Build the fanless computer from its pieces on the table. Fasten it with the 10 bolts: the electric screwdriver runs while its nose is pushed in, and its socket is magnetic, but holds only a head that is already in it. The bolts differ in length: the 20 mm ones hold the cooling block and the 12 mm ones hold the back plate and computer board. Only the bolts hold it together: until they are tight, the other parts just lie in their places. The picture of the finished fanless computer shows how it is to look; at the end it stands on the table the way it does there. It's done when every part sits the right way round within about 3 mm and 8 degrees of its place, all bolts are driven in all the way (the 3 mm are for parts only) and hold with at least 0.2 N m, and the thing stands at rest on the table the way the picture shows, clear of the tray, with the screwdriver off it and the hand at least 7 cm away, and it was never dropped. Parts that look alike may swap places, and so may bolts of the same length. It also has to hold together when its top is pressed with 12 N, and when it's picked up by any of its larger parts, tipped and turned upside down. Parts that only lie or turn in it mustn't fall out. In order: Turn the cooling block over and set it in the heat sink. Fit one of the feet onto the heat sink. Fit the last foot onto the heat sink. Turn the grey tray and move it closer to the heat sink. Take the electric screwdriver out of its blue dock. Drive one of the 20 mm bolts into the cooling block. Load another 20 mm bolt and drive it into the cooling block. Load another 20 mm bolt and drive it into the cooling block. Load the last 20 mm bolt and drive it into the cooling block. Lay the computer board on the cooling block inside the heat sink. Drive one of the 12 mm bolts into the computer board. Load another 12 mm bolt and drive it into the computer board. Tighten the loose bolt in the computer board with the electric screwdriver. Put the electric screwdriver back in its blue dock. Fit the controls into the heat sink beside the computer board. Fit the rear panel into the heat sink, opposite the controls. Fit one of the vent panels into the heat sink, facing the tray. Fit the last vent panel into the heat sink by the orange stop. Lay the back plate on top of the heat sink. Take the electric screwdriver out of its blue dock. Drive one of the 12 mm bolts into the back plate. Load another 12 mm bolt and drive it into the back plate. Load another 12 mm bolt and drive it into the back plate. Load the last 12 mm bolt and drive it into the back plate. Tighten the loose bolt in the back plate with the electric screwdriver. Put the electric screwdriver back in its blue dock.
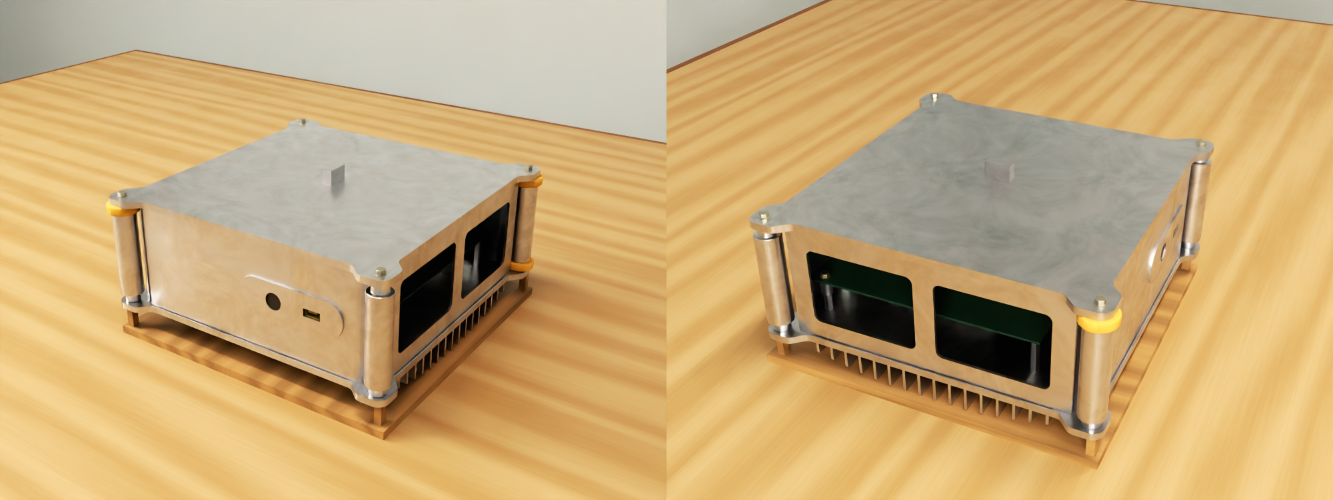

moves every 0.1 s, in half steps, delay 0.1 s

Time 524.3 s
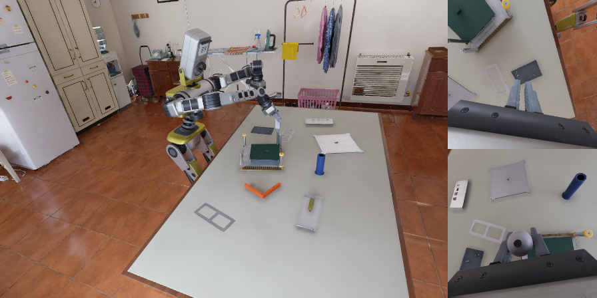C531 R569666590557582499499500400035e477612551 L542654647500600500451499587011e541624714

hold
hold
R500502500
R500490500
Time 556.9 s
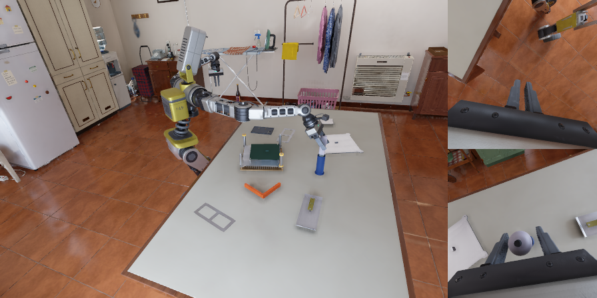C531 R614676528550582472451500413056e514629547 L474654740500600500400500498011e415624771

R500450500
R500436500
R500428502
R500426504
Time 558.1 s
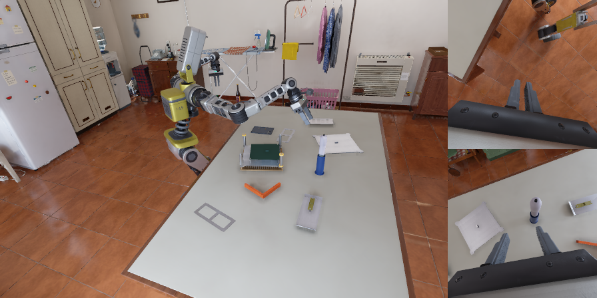C531 R597652554546585475452500412056e508628542 L474654740499600500400499498011e415624771

R440504586505500508500
R438504586505500508500
R438504588505500508500
R440502590505500508500
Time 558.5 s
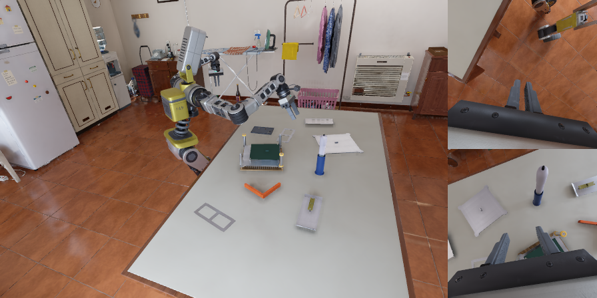C531 R585652569542588477452500412056e508628541 L474654740500600500400500498011e415624771

R440502592503500508500e520482516
R438504590503500508500
R438504588505500508500
R442504584505500510500e527480528
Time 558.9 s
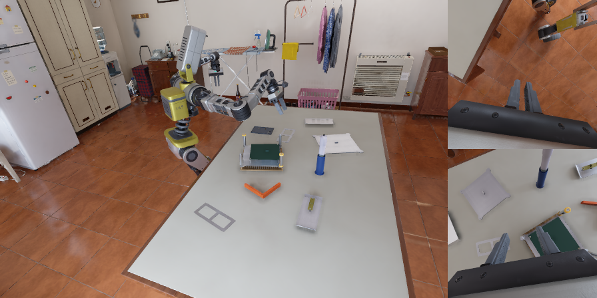C531 R570652591538590479451500413056e511625544 L474654740500600500400500498011e415623771

R442504586505500510500
R440500590505500508500
R438502590505500508500
R438504590505500508500e537466553
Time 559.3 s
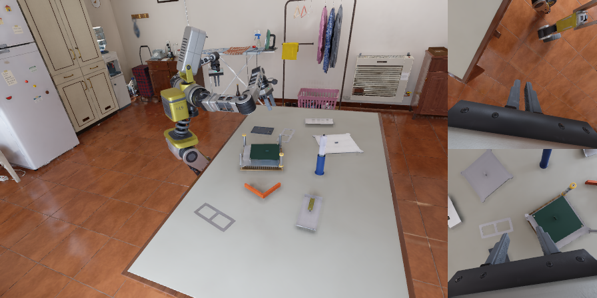C531 R558652609533592481451500413056e518621551 L474654740500600500400500498011e415624771

R438502588
R438500588505500506500
R442500584505500508500
R447500577505500508500e524466566
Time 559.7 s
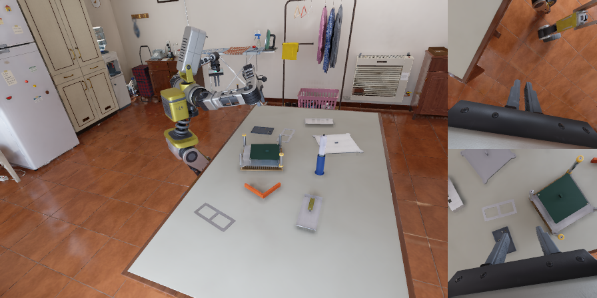C531 R544652628530594484451500413056e526614564 L474654740500600500400500498011e415624771

R458502562503500506500e513460553
R470502543502500504500
R482502524
hold
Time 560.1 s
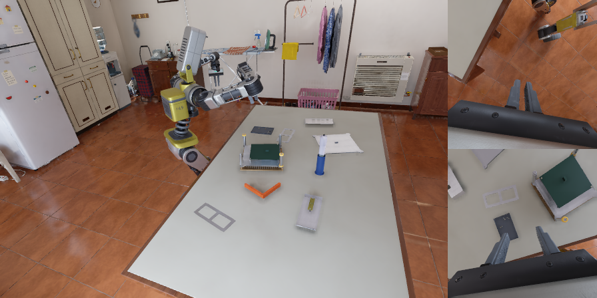C531 R536653640526595485451500413056e530607576 L474654740500600500400500498011e415624771

hold
hold
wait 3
B500500499
R500500496 L504500498 B498500494
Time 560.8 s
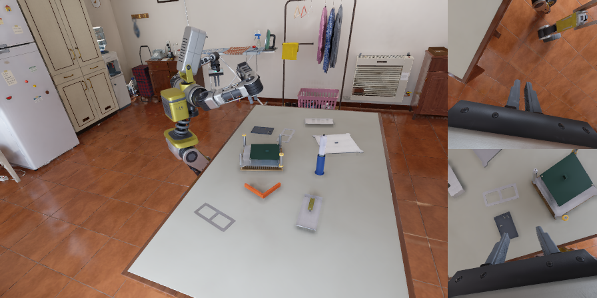C531 R536653640526595485451500413056e530606577 L474654740500600500400500498011e415624771

R499500488500502500500 L510500495500502500500 B495500486
R498498478500504500500 L517500488500506500500 B492500477
R497498472500506500500 L523500486500508500500 B490500468
R497500470500508500500 L525500484500508500500 B487501460
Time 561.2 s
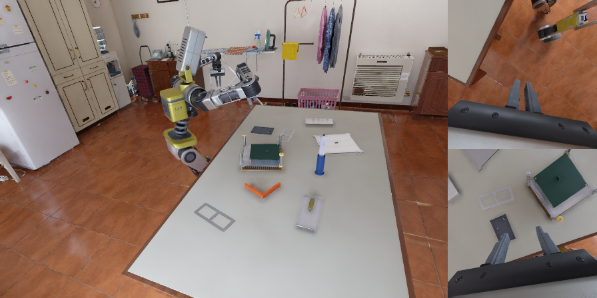C531 R534653633525595484447500415056e525607570 L479654736500600500400500504011e421624770

R497500472500508500500 L525500484500508500500 B484501453
R493500472500508500500 L520500482500508500500 B482501446
R493500472500508500500 L518500482500506500500 B481501440
R494500474500506500500 L518500482500506500500 B479501434
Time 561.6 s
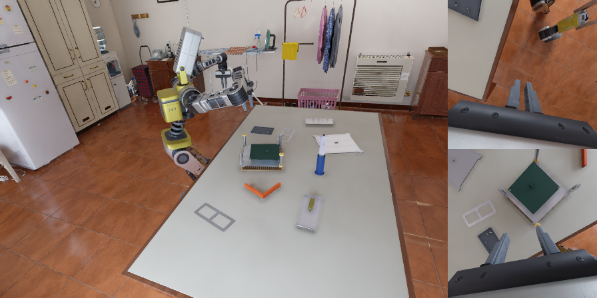C531 R524653609522595479431500427056e505609549 L490654721499600500403499524011e438624764

R492500479500504500500 L515500485500506498500 B477501429
R490500481500504500500 L511498485 B475502425
R493498485500504500500 L509498485500504500500 B474502422
R493498489500504500500 L507500489500504500500 B474502419
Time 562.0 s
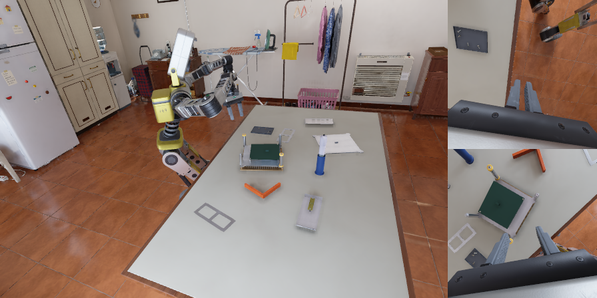C531 R503653580516595475415500447056e472611526 L498654697500600500412500547011e458623752

R493500491500504500500 L505500489 B473502418
R495500494 L503500492500502500500 B473502417
R496500498 B473502417
B474502419
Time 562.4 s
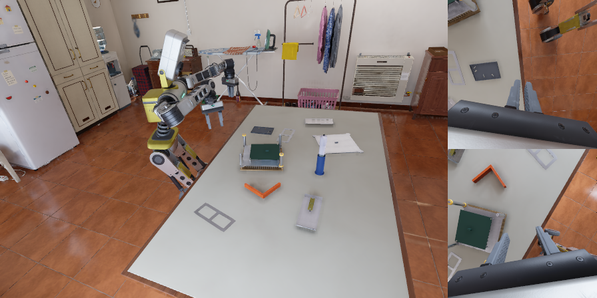C531 R473653556509595472404500471056e429612513 L500654671499600500427499569011e475623734

R502500502 L500500502 B474502421
R504500504 L499500506 B475502424
R509500505500498502500 L499500510500498498500 B477502428
R511500507e511488505 L501500512500496498500 B478501433
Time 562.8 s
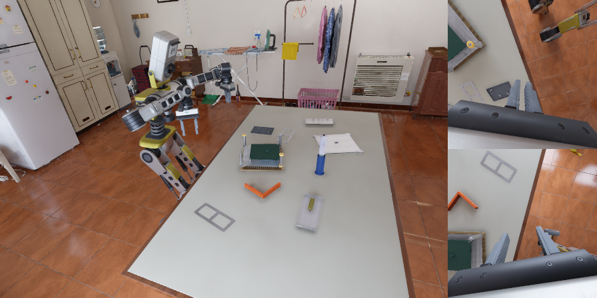C531 R441653543502595470400500495056e388612511 L494654648499600500446499584011e485623715

R515500509500496500500 L501502514500496500500 B480501438
R515498509498494500500 L500500518500496500500 B482501444
R519500508500494500500 L502500522500494500500 B484501450
R523500510500494500500 L504500524500494500500 B486500458
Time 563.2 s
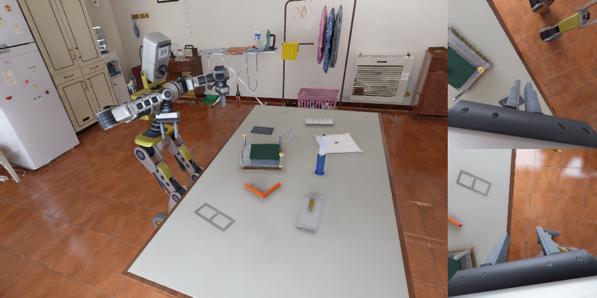C531 R417653539496595470401500511056e358609517 L486654634500600500460500592011e488623701

R523500508500494500500 L502500524500494500500 B489500466
R525500510500494500500 L504500526500494500500 B492500474
R529500509500494500500 L505502528500492502500 B494500482
R531500509500492500500 L505502530500492502500 B497500491
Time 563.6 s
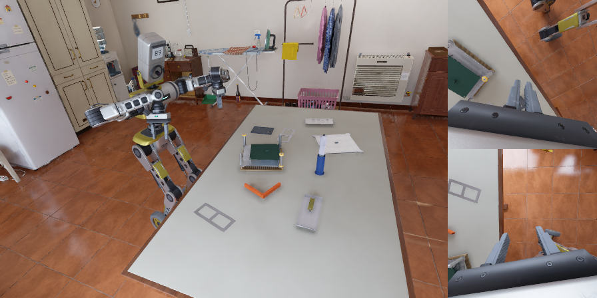C531 R406653540495595471402500517056e346608523 L481654630500600500466500594011e489624697

R527500510500492500500 L505500530500494500500 B501500495
R519500506 L504500520500496500500 B505500491
R504500500 L502500502 B510500482
R485502493500504500500 L498500482500504500500 B515500472
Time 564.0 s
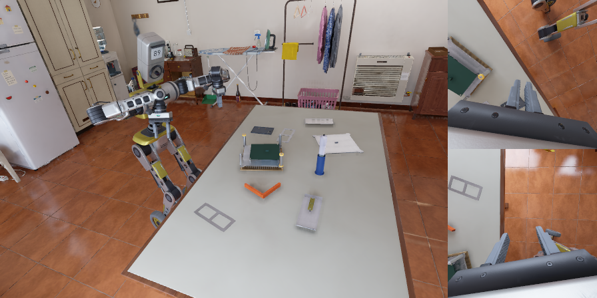C531 R409653541495595470401500515056e348607524 L481654633500600500464500593011e489625700

R475502492500506500500 L495500472500508500500 B520499462
R471500493500508500500 L495502468500508500500 B524499454
R469500493500508500500 L493500470502508500500 B528499446
R471500495500508500500 L493500472500508500500 B532498439
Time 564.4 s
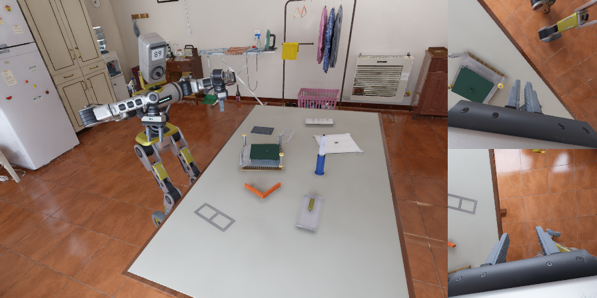C531 R399653532491595471404500530056e337608522 L484654612500600500478500598011e501624677

R476500496500508500500 L492500475500506500500 B536498433
R478500498500506500500 L492500479500506500500e498492480 B538498429
R482500502500504500500 L492500483 B540497424
R482500504500504500500 L491500487500504500500 B542497421
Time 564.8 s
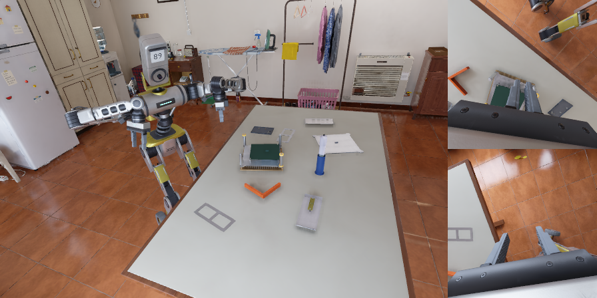C531 R382653518484595474415500552056e319609523 L484654575500600501503499600011e515624635

R484502501502504500500 L491502487500504500500 B543497419
R490500501 L495500490 B543497418
R494500503500502500500 B543496419
B542496420
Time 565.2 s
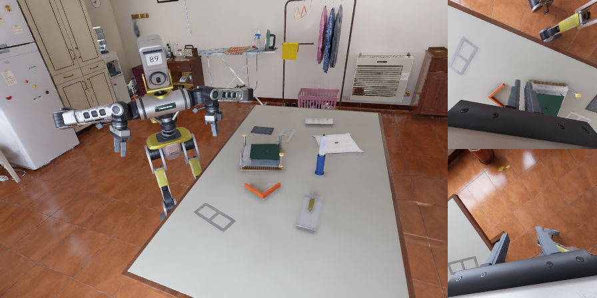C531 R361653508478596480432500573056e302610528 L475654535500600501529499596011e520623586

R502500498 L500500502 B541497423
R506500497500498502500 L502500504 B538498426
R510500495 L509500507500498500500 B536498431
R511500493500496500500 L511500509 B533498437
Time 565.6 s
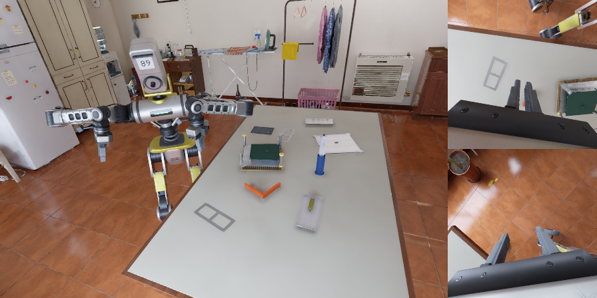C531 R342653502474595485451500587056e289610535 L459654502500600501550499586011e515623541

R513500491 L513500509500496500500 B530498444
R515498489500494500500 L517500510498494500500 B526499451
R517498486500492500500 L521498510498494500500 B522499459
R519500484500492500500 L523498510500492500500 B517500468
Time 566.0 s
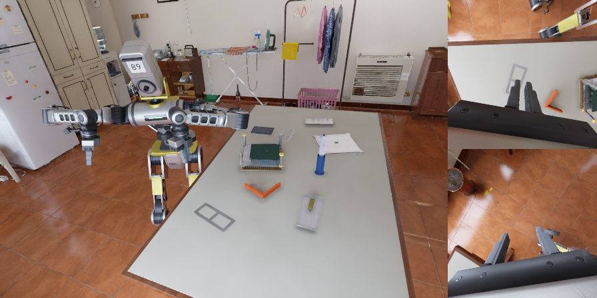C531 R330653498472595490463500593056e283609539 L446654482500600501562500578011e507623512

R520500482500492500500 L525500512500492500500 B512500477
R522500480500492500500 L529500513500492500500 B507500486
R524498480498492500500 L529498513500492500500
R522500482498492500500 L525498514500492500500
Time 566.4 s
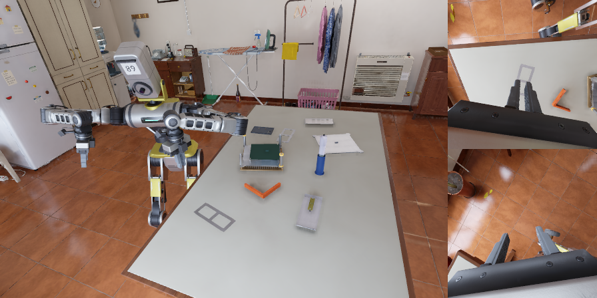C531 R327653494472596490465499594056e282608538 L443654476500600500564500577011e505624502

R519500486e515490487 L521500510500494500500
R511500491500498500500 L513502505e509498511
R504500496500498500500 L504500502
L502498502
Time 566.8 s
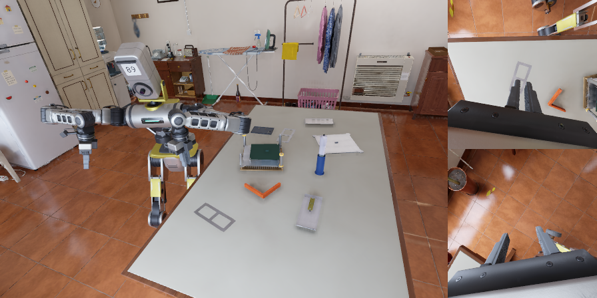C531 R331653491472595488461500592056e285606535 L448654478500600500560500580011e509624506

R500500500
hold
hold
L500500500500498500500
L500500500500500500500
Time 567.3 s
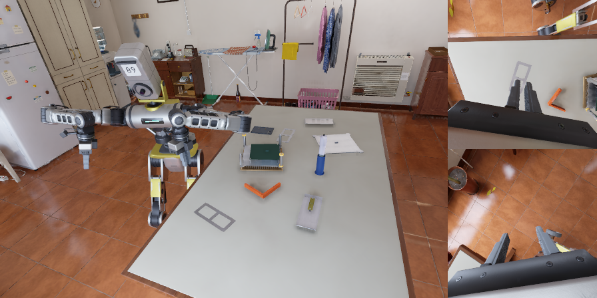C531 R331653491472595488461500592056e285606535 L448654478500600500561500580011e509624506

hold
hold
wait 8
L500500500500500500505
L514504499500492498500
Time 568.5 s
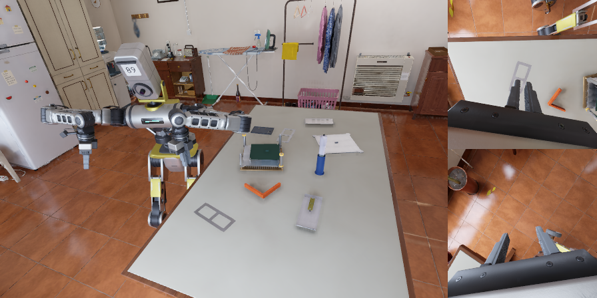C531 R331653491472595488461500592056e285606535 L448654478500600500561500580011e509624506

L532512495497478494500e518490522
L556520493495462490500
L577524489491448489504
L591528487489438487500
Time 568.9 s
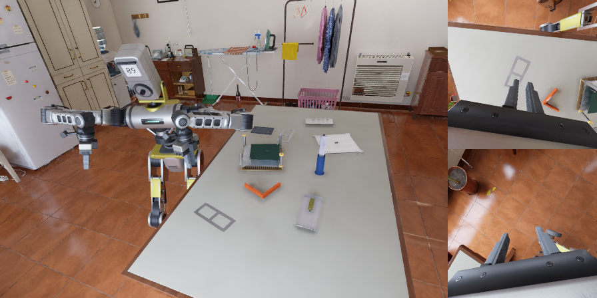C531 R331653491472595488461500592056e285607535 L454656477504600499547499588016e513623510

L595532487487434487503
L597534485485436487500
L599534485483436488504
L599532485479436490500e527508556
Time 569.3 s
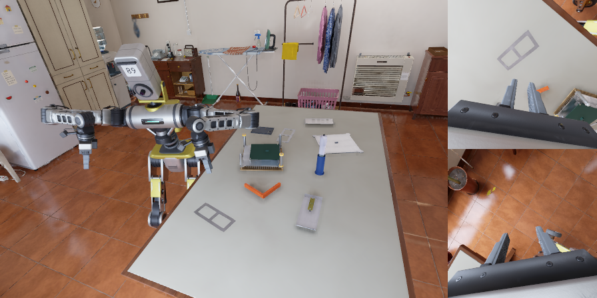C531 R331653491472595488461500592056e285607535 L475663474515599494502506600023e521627521

L597532485477436490504
L597530485475436490500
L597530485475436490503
L597530485473438492500
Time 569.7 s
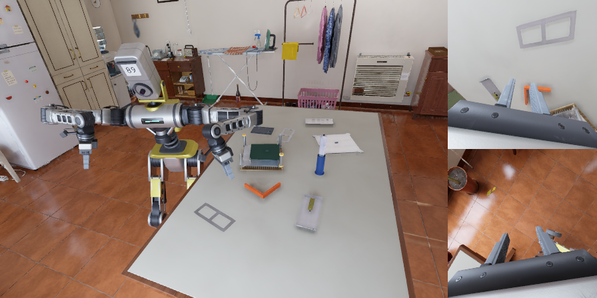C531 R331653491472595488461500592056e285606535 L493669471525596489462520590031e526629532

L595534485471440493504
L593536485467440495500
L593536485465440495504
L593534485465442495500
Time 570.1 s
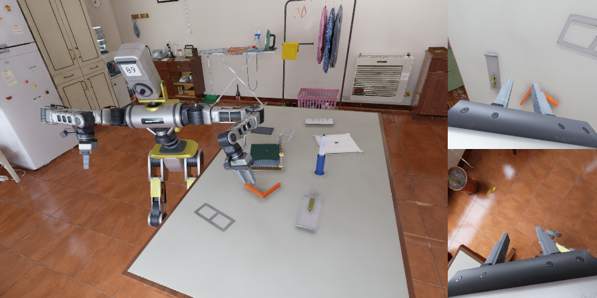C531 R331653491472595488461500592056e285606535 L517677468538591484425541552038e528631541

L593532487463444495503
L595530487460444498500
L595530485458444500504
L593528483458446500500
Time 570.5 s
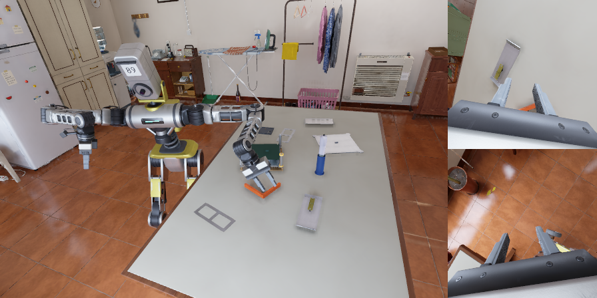C531 R331653491472595488461500592056e285606535 L537684465549584479414551503045e529631546

L591528485456448500503
L591530485454450500500
L595532485452450500504
L595534483452452502500
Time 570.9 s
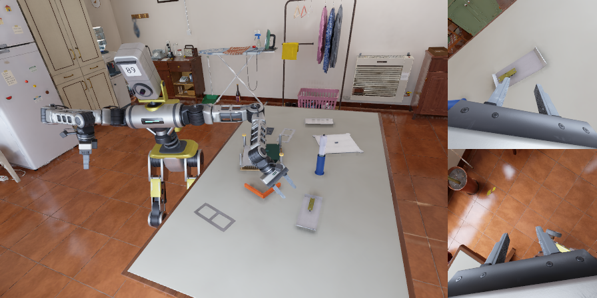C531 R331653491472595488461500592056e285606535 L558691462559577474423544453052e529632546

L597532483450454503503
L591530484450456503500
L581526484452462504500
L559520486462472504500
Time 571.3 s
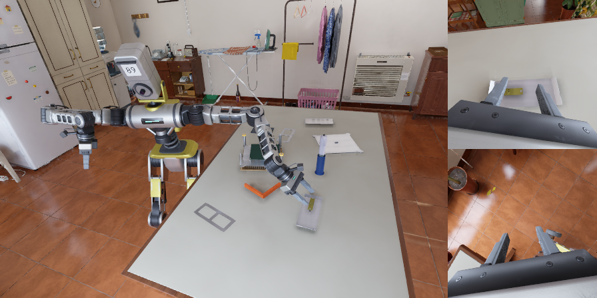C531 R331653491472595488461500592056e285606535 L579697459568567471446519418059e528634541

L539512492474480502500
L520506494486490501500
L506502497496498500504
L500502500500500500500
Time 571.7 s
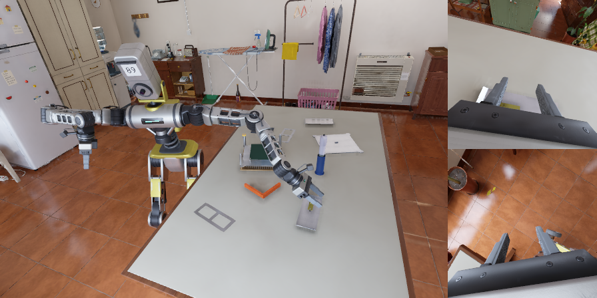C531 R331653491472595488461500592056e285606535 L589700458572562469460500408059e527636536

L500500500500500500497
L500500498
hold
hold
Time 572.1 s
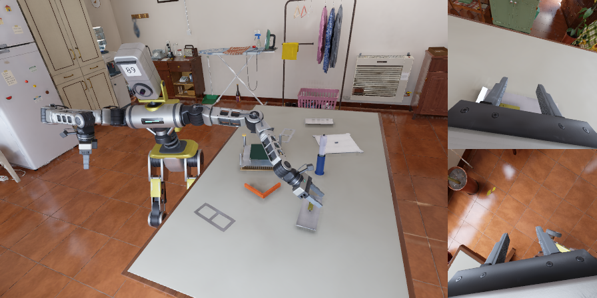C531 R331653491472595488461500592056e285606535 L589700457572562469460500408060e527637536

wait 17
L502508498
L507520491500502500500
L511532485
L514536481500504500500
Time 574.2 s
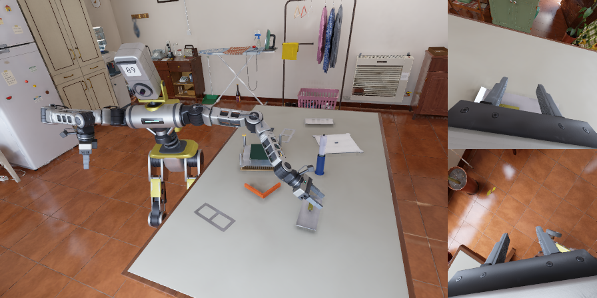C531 R331653491472595488461500592056e285606535 L590702457572562468460500409060e526638535

L513536485
L507532491500502498500
L503526494
L502522498
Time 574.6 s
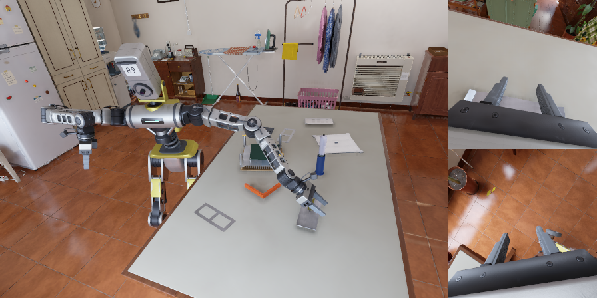C531 R331653491472595488461500592056e285606535 L592710453571562467458500409060e523642528

L500520500
L500518498
L502514498
L500510500
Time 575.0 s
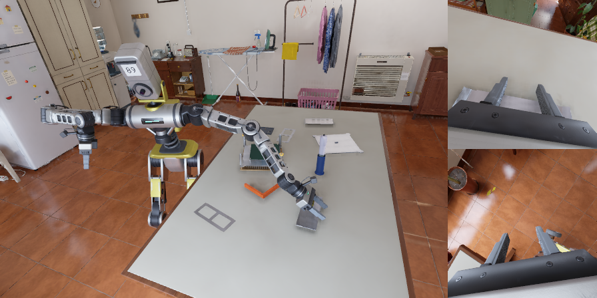C531 R331653491472595488461500592056e285606535 L592714453572562467458500409060e522645526

L500506502
L498506500
L492506503
L481502510
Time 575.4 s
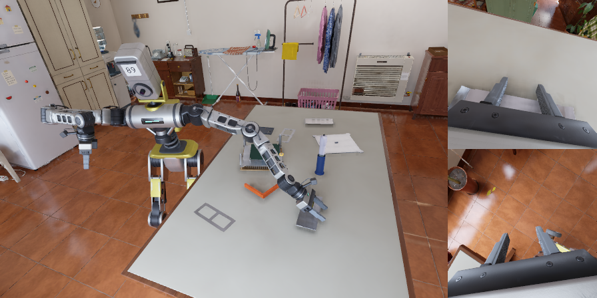C531 R331653491472595488461500592056e285606535 L592716453572561467458500409060e521646525

L471500517
L463500517
L459502518
L459500518
